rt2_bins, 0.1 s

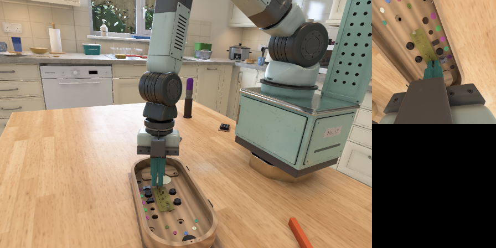R 419 -24 46, 5 9 -99, 91 -42 0, 5. Camera 606 414 370, -47 -81 -35, -87 48 7

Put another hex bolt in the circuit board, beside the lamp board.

0 128 128 128 131 127 128 242
